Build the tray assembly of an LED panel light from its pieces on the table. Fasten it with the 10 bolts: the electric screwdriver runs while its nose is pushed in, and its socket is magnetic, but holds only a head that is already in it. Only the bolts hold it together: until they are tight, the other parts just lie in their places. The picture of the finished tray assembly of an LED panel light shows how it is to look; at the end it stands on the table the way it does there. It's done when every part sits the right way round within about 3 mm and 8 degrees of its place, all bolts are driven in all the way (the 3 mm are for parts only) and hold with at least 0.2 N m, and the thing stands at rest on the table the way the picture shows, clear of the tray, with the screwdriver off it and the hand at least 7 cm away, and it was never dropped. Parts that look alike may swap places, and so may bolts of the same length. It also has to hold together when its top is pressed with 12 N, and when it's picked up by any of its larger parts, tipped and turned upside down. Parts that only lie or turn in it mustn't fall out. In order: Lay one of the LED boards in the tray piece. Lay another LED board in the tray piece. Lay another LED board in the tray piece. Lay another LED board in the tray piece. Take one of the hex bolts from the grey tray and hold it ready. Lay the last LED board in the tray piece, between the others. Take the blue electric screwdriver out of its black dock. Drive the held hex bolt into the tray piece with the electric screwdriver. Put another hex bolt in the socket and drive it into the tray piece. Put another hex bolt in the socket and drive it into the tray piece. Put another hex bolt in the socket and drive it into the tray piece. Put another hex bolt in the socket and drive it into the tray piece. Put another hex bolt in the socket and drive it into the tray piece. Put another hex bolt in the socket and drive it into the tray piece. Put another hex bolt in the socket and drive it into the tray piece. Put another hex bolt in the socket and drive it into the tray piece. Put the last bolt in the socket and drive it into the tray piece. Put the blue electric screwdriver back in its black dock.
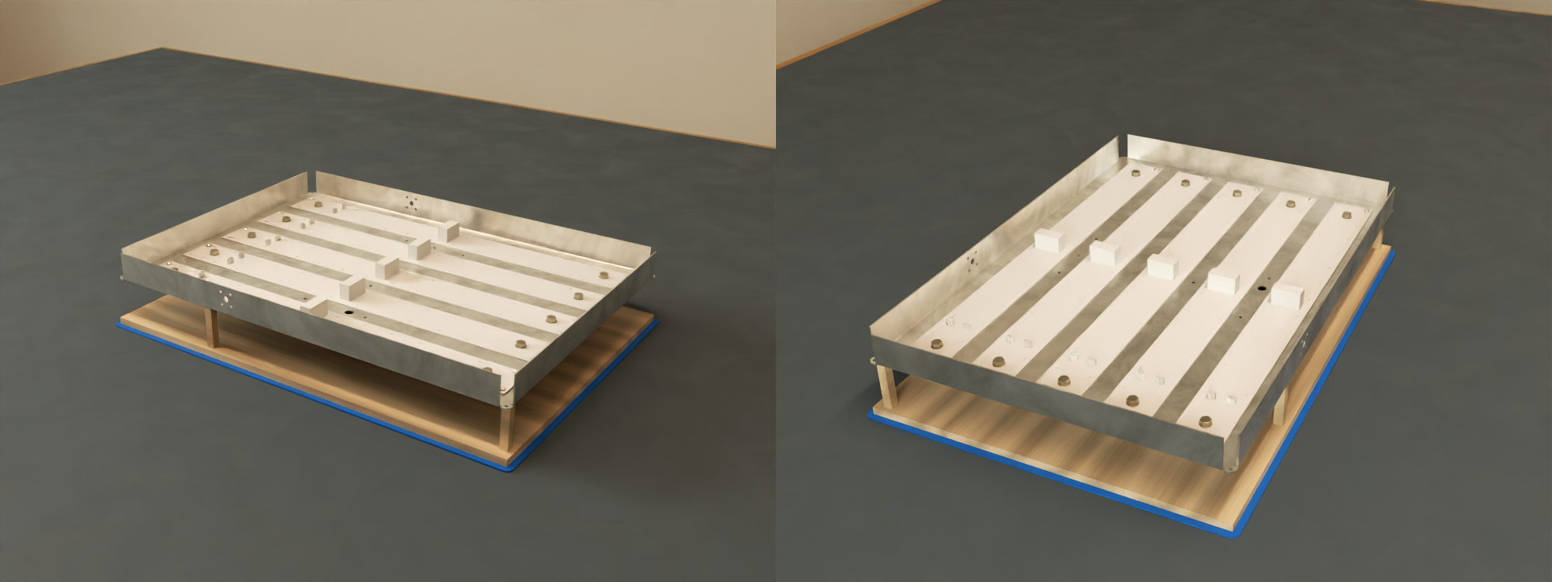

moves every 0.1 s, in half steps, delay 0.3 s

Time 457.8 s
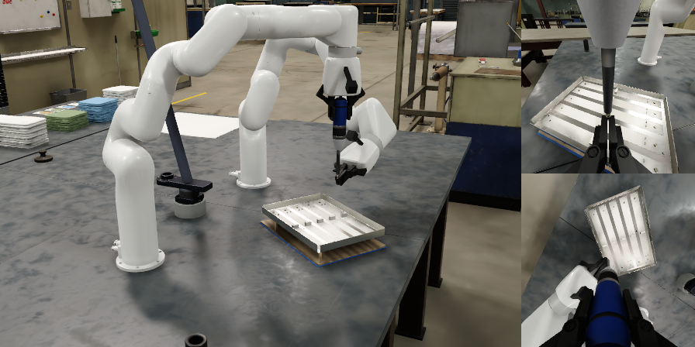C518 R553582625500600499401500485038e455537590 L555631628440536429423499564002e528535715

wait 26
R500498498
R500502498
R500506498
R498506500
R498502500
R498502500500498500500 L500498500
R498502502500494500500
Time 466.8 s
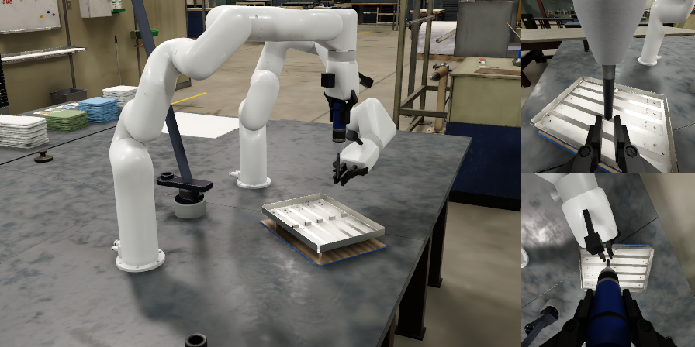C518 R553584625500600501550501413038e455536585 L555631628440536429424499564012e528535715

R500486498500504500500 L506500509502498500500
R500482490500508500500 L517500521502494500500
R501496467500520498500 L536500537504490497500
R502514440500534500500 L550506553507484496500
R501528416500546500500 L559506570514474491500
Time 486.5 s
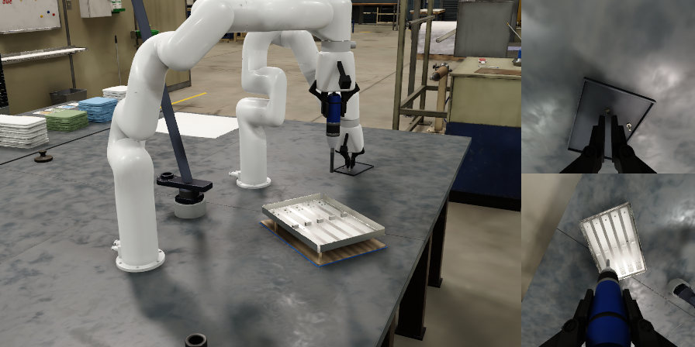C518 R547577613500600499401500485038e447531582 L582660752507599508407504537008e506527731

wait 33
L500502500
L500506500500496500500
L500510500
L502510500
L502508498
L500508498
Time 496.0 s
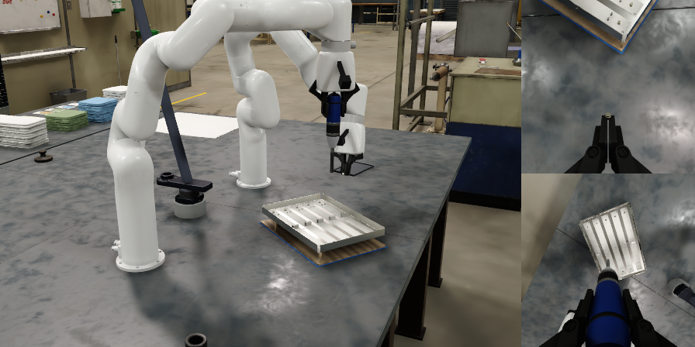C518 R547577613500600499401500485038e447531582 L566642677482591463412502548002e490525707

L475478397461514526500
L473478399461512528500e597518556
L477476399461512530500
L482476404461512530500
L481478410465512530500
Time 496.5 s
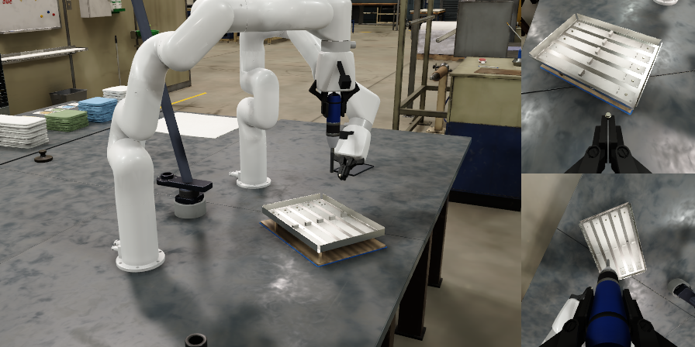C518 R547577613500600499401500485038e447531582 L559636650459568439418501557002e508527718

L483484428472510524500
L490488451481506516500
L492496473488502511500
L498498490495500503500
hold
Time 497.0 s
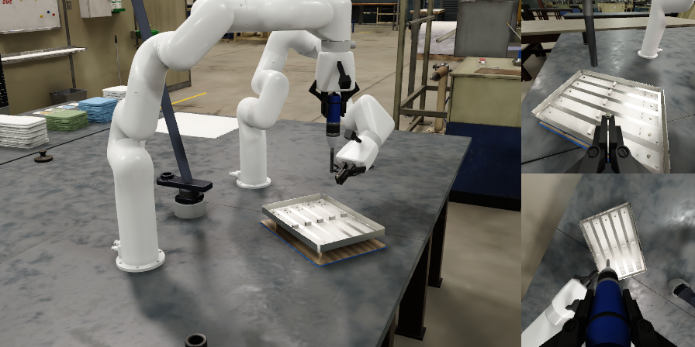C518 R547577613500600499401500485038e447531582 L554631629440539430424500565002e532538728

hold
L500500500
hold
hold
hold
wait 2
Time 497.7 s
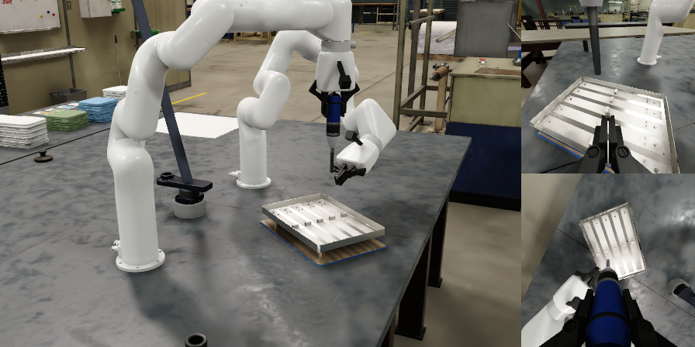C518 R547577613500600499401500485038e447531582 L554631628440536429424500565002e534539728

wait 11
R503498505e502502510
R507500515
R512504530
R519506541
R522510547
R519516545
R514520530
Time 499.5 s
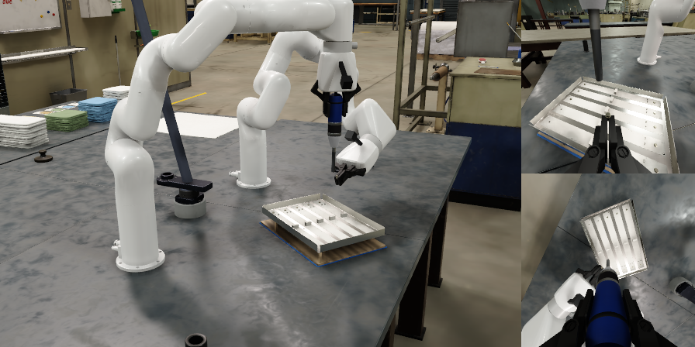C518 R549578618500600499401500485038e451534585 L554631628440536429424500565002e533539728

R507518515
R502510502
hold
hold
hold
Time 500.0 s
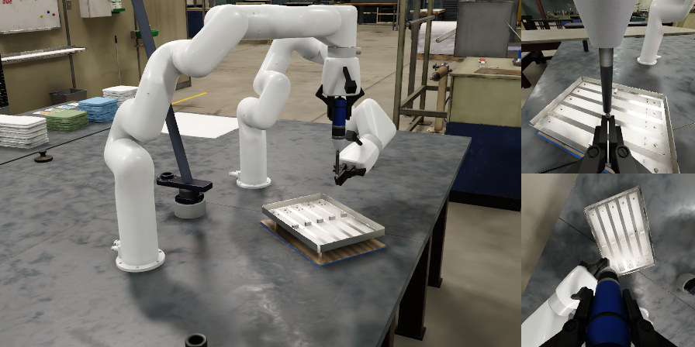C518 R552583625500600499401500485038e455537588 L554631628440536429424500565002e533539728

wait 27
R500500500
R500502498
R500504498
hold
R500500500500498500500
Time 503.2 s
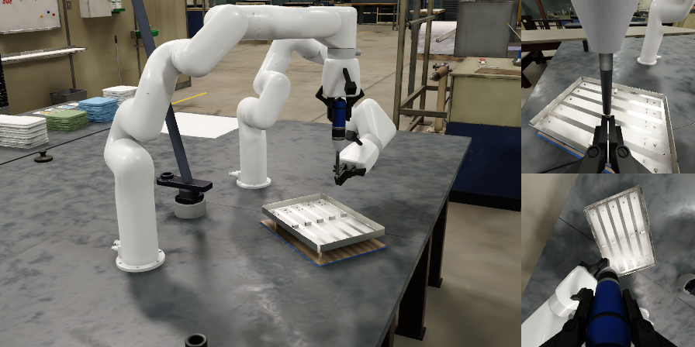C518 R552583625500600499401500485038e454536588 L554631628440536429424500565002e533539728

R500500500500496500500
R498502502500492500500 L500498500
R496502503500488500500
R497502505500484500500
R497500505500480500500
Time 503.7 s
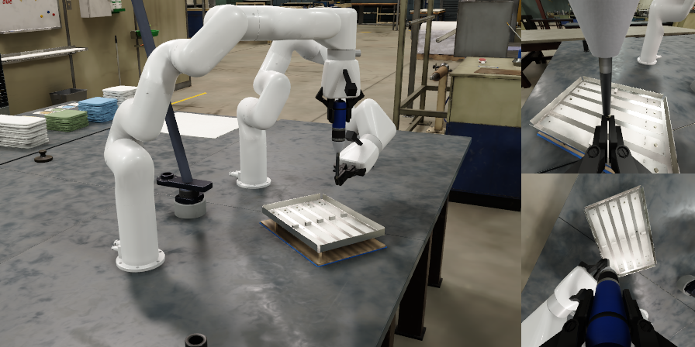C518 R552584625500600499402500482038e454536588 L554631628440536429424500565002e533539728

R498500502500476500500
R500500500502472502500
R502500498502470502500
R504500499500468500500
R504500499500464500500
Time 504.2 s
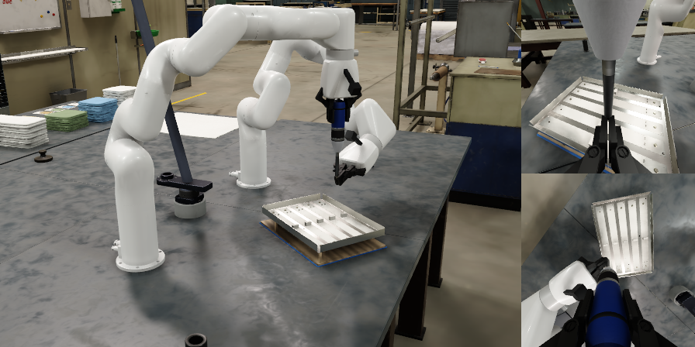C518 R552584625501600499407500464038e454536587 L554631628440536429424500565002e533539728

R505502497500464500500
R504502497500462500500
R500502502498458498500
R499500504500454498500
R498500500502450500500 L500498500
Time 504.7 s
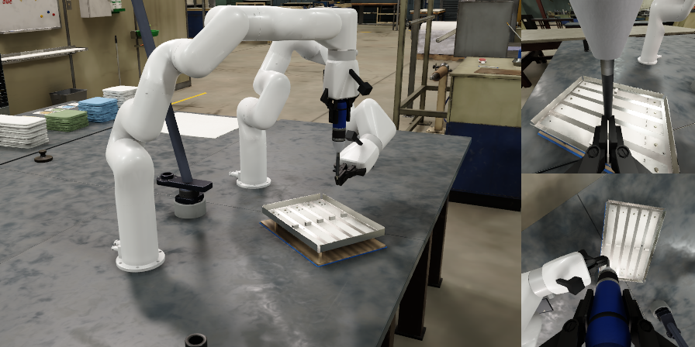C518 R552584625500600500423500436038e455536587 L554631628440537429424500565002e533539728

R498500502502444500500
R497500505500438498500
R499500504500432500500
R502500502502428500500
R502500500502424500500
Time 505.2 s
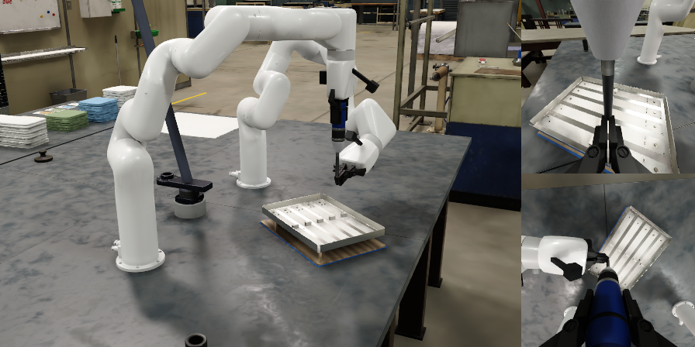C518 R552584625500600499462499408038e455536586 L554631628440536429424500565002e533539728

R500498500502418500500
R500498502502420500500
R500498502502424500500
R500498502502436500500
R500498500502450500500
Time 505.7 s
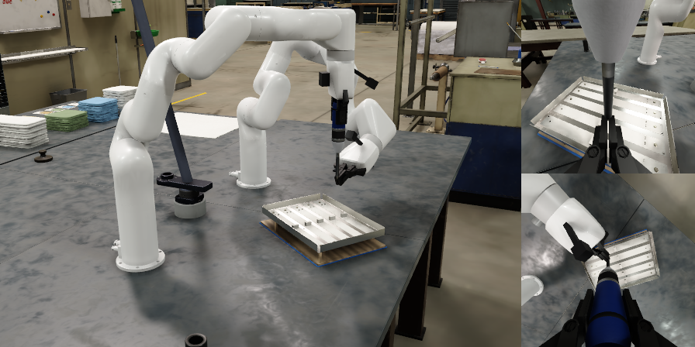C518 R552584625500600500529500404038e455536584 L554631628440536429424500565002e533539728

R502498500502484500500
R502498500502518500500
R500498500502526500500
hold
hold
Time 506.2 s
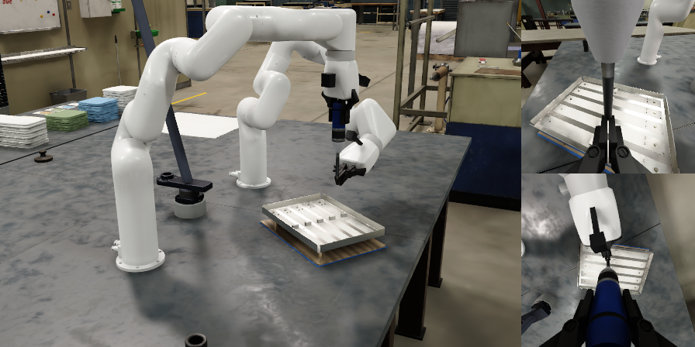C518 R552584625500600500554500416038e456536584 L554631628440536429424500565002e533539728

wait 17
L500500500500500500514
L500500500500500500505
hold
hold
hold
R502488498500502500500 L507500507
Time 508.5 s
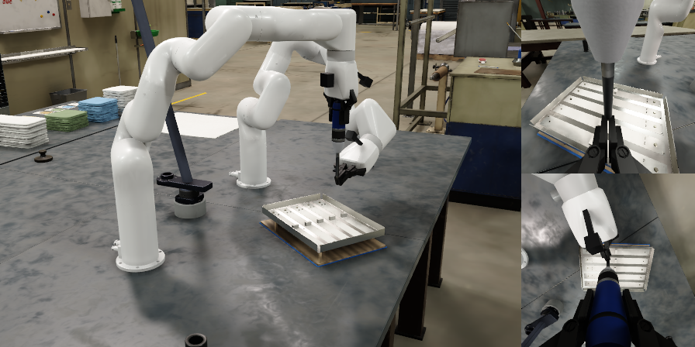C518 R552584625500600500550500413038e455536584 L554631628440536429424500565006e533539728

R503480493500506500500 L516498517502498500500
R507488474500518500500 L530498537504496497500
R512508451500532500500 L537498552504494497500
R520528429498544500500 L545504572507488494500
R522532420500550500500 L546508584511482492500
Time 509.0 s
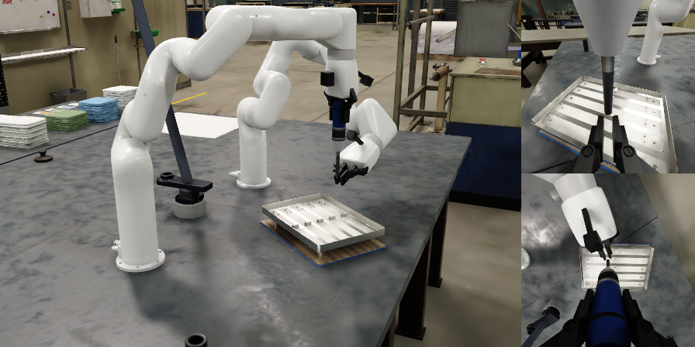C518 R553582624500600501547501412038e455536583 L556631630440537429423500564011e532539729

R523534416500552500500 L535514593516476489500
R527538411500552500500 L524518595521472485500
R523540412500554500500 L516520599523468485500
R517540413500552500500 L510520600524468487500
R514542420500548498500 L511524604526466488500
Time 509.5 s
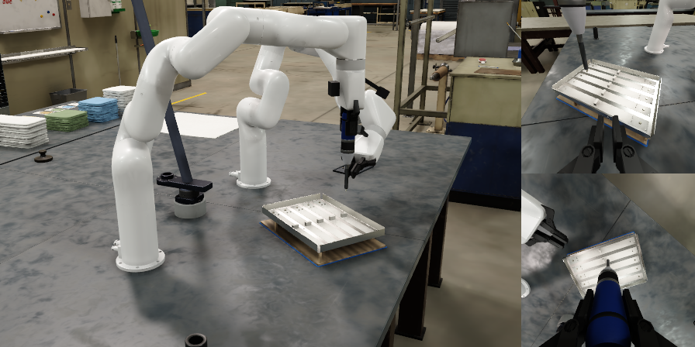C518 R558590605500600500507500400038e455535579 L566633651455548425414500552011e519531729

R515546434500540498500 L516520599527468490500
R509548463500524500500 L515518601527468492500
R503544487 L517514603529468492500
R500534500 L515518603529466494500
R498522502 L515522601530466496500
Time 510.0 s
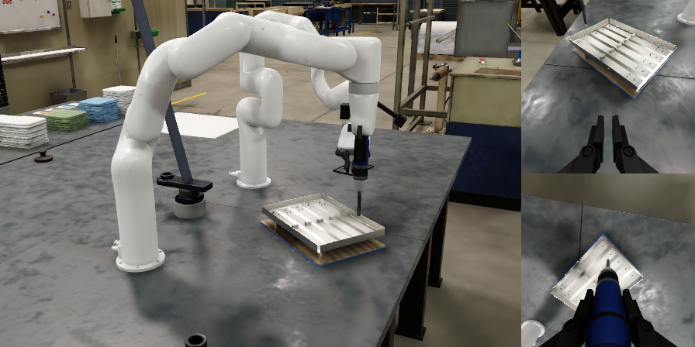C518 R563602585501600500465501406038e456535576 L570638677483568429403502525011e499525715

R498512502 L512520600528466498500e479504470
L512512600529468500500
L510514600529468502500
L508518600529468504500
L505518605529466504500
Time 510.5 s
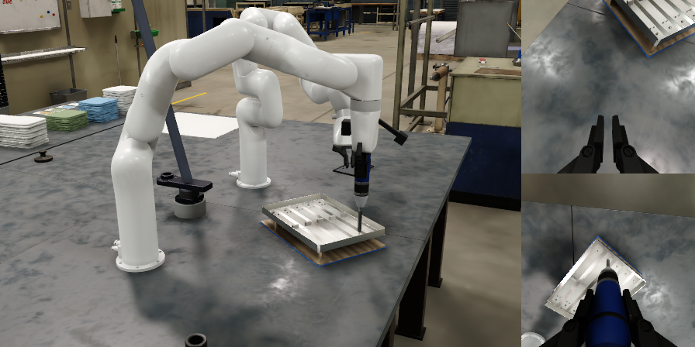C518 R563610585500600500464500407038e457536576 L574642704505585447400503495011e492525707

L506518607530466506500
L506520607528466508500e523500514
L510520606529468510500
L511520604529468510500
L512520598527468511500
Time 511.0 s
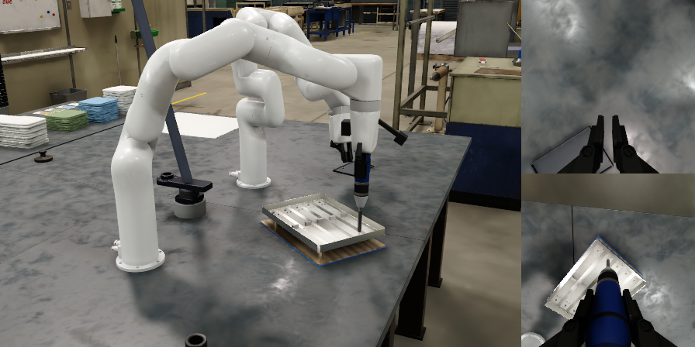C518 R563610585500600500464500407038e457535576 L575647731513595473406503466011e494525709

L506530570518478509500
L502544538511488506500
L502546512
L507534503
L506518501
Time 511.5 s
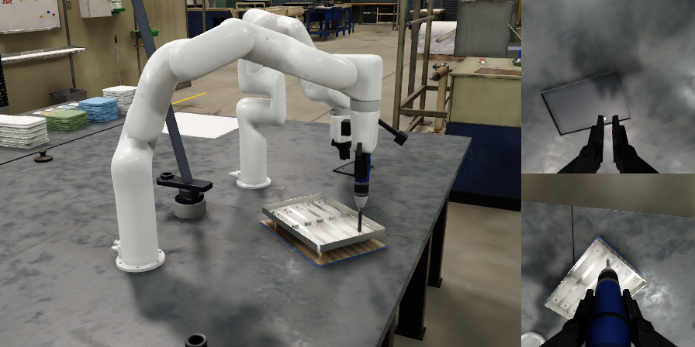C518 R563610585500600500464500407038e457535576 L576653755508600495417504445011e502526724

hold
hold
hold
hold
hold
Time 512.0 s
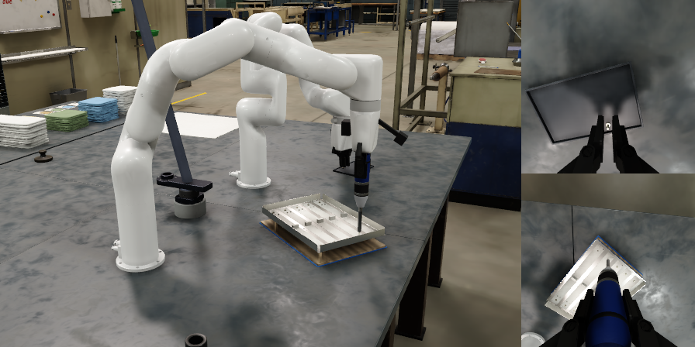C518 R563610585500600500464500407038e457536576 L577659756507600497417504444011e504527732

hold
hold
hold
hold
hold
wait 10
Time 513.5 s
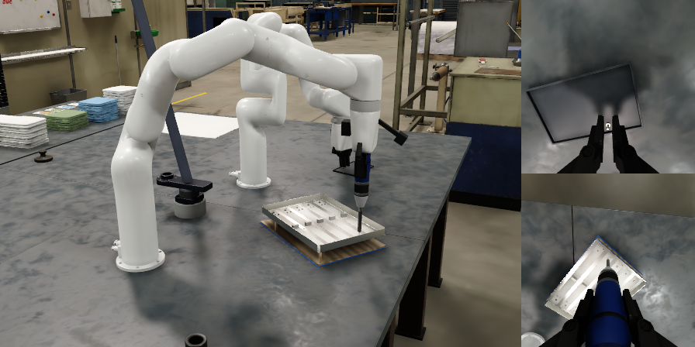C518 R563610585500600500464500407038e457536576 L577659756507600497417504444011e504527732

hold
hold
hold
hold
hold
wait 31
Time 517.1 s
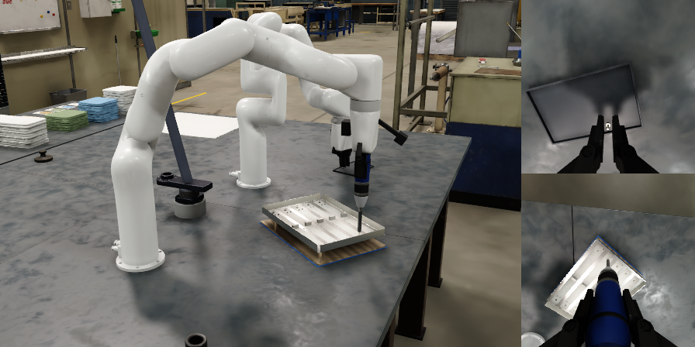C518 R563610585500600500464500407038e457536576 L577659756507600497417504444011e504527732

hold
R500498500
R502500502
R502502502
R500502502
R500502500
R498502500
R500502500
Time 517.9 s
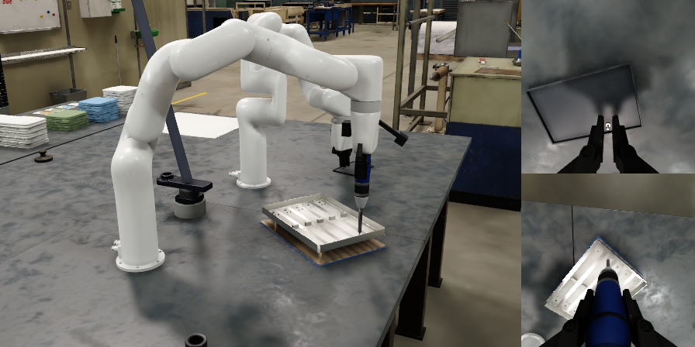C518 R563610585500600500464500407038e457536576 L577659756507600497417504444011e504527732

R500502500
R500502500
hold
hold
hold
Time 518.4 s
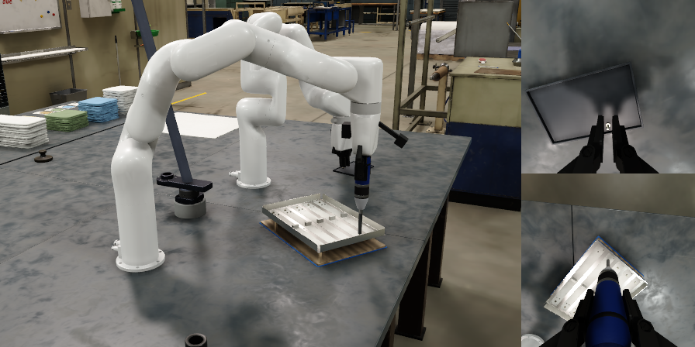C518 R563612585500600500464500407038e457536576 L577659756507600497417504444011e504527732

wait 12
L500498500
R500498498 L500490500500496500500
R498502498 L502482500500490500500
R498504498 L502476498500474500500
R498504500 L501474496500458502503
R500506500 L499478494500446502500
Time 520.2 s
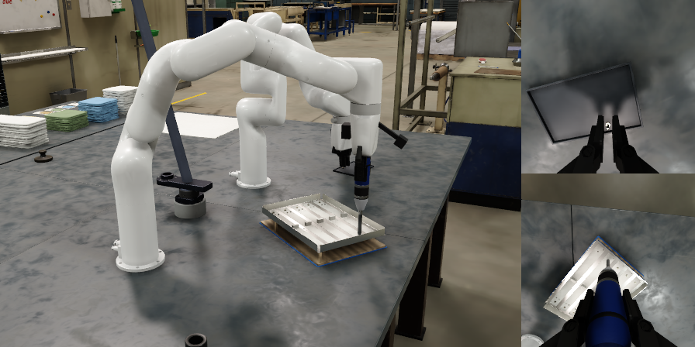C518 R563612585500600500464500407038e457536576 L577658756507600497418504442011e503526729

R500508500 L497486496500440502497
L496492493500436502500
L498492492500436502500
R498508500 L496492493498438502500
L497492495498438502500e499500478
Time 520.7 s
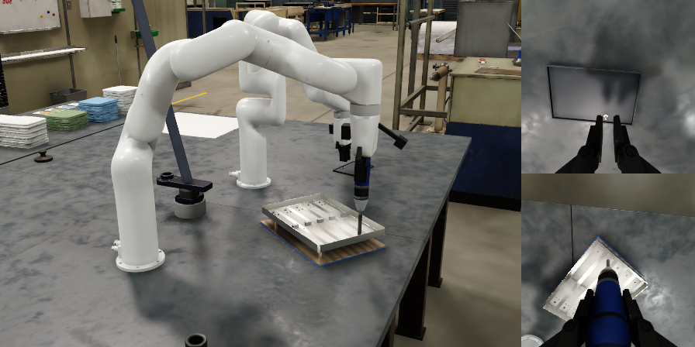C518 R563612585500600500464500407038e457536576 L577653754507600500450503414014e501525721

L498492492498438502500
L496492493498438502500
R498508500 L497492495498436502500
L497492495498436502500
R498508500 L497492496498438502500
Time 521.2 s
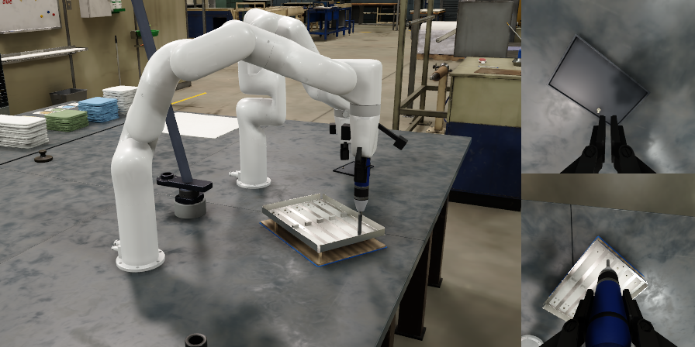C518 R563613585501600500464500407038e457536576 L576651752504600502504502400007e500525715

L496492493498436502500
R498510502 L496492493498436500500e501502473
L497492495498438500500
L495492495498438500500
R498510500 L497492495498438500500
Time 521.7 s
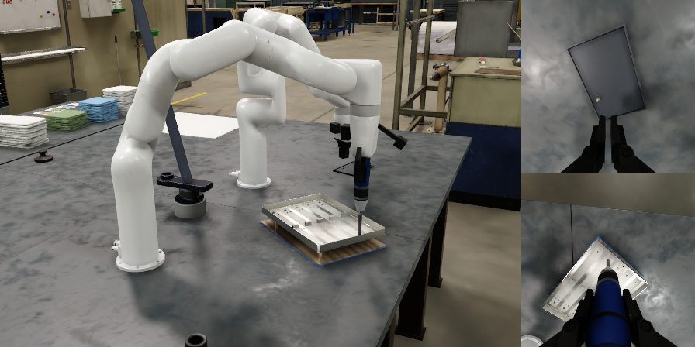C518 R563613585501600500464500407038e457536576 L576649750501600502559501419007e500526711

R498512500 L496494493498442500500
L495494497498448500500
L497496496498464500500e502504479
R498512500 L500496498498476500500
hold
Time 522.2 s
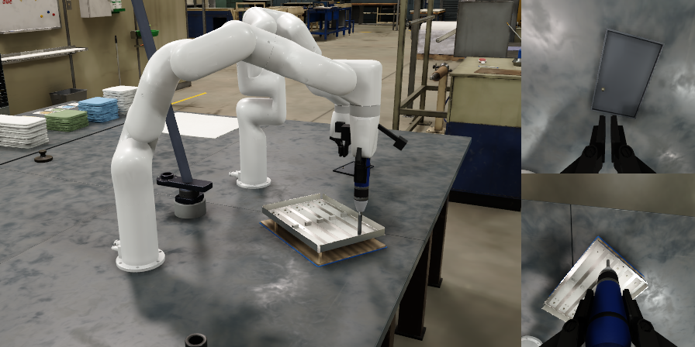C518 R563613585501600500464500407038e457536576 L575647749500600501592500462007e499526705

R498510500
hold
hold
R498510500
hold
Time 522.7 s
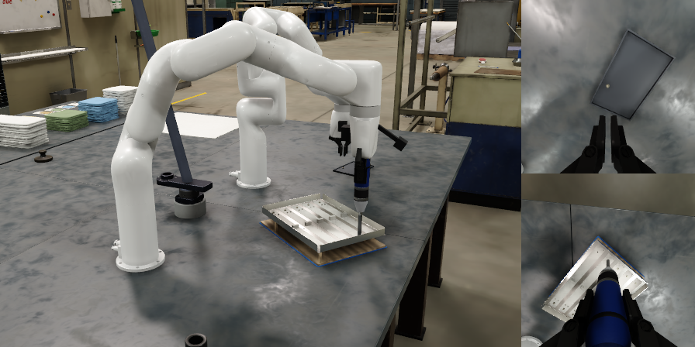C518 R563613585501600500464500407038e457536576 L575646749500600500597500476007e500527703

R498512498
hold
hold
hold
R498510500
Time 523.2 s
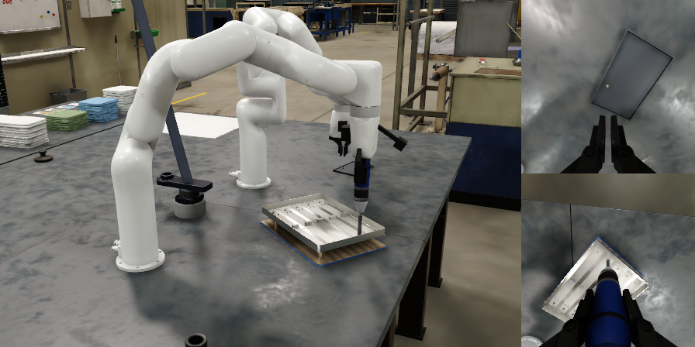C518 R563614585501600500464500407038e457536576 L575646749500600500597500476007e500527703

hold
hold
hold
hold
hold
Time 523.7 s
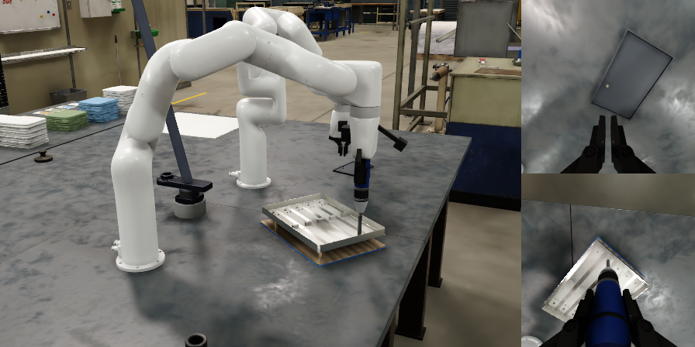C518 R563614585501600500464500407038e457536576 L575646749500600500597500476007e500527703

hold
hold
hold
hold
hold
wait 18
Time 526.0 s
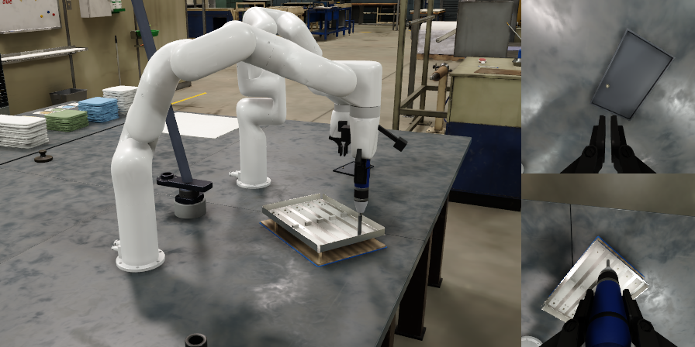C518 R563614585501600500464500407038e457536576 L575646749500600500597500476007e500527703

R498508500
R498502500 L500498500502506500500
R498494498 L500496502502514500504
R498484498 L503494504502526500500
R500470500500504500500 L504490507500540502500
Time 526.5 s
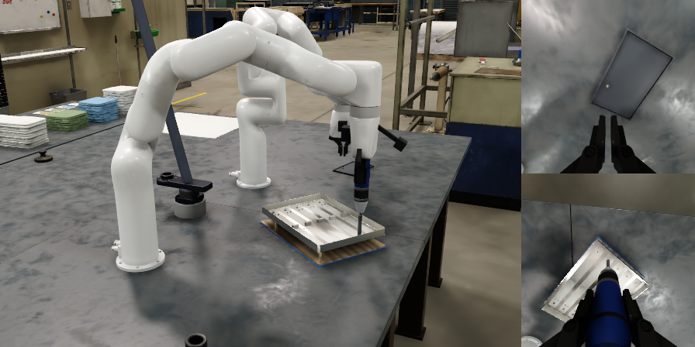C518 R563613585501600500464500407038e457536576 L575646749500600500597500474007e499527703

R496442511498514502500 L504486507502552502500
R493416524498528502500 L504486511502558500500
R482422542500542500500 L506492509502560500500
R472432555500556500500 L506494509502562500500
R467436560500560500500 L506498507504562499500
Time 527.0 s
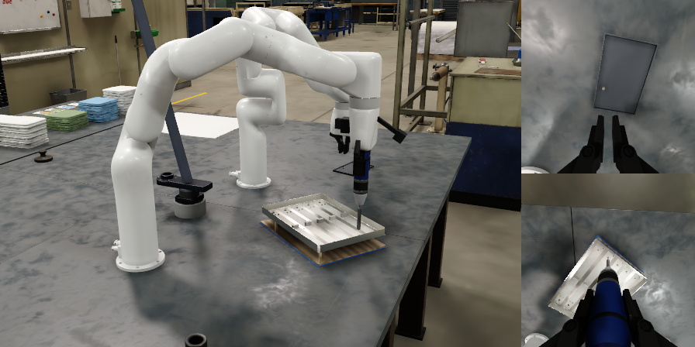C518 R562604587500600500455500411038e456535576 L575644750500600502580501440011e498526704

R463434561500562500500 L504504509504562497500e500498510
R465436558500564500500 L504512507502562498500
R470438561500564500500 L504516509502562498500
R473444559500558500500 L506524509502560498500
R475452548500550500500 L506532509502560498500
